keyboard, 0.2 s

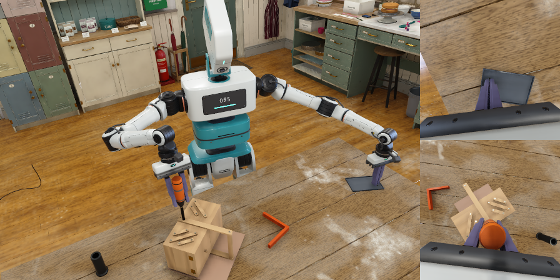R -175 835 886, 12 96 -25, -90 0 -44, 37. L 708 1079 1194, 0 100 0, -94 0 -33, 2. Base. Camera 1854, -4 55 84, 100 8 0

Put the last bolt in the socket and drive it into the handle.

R> d1 r10 w1 x36 L> r17 s1 x1
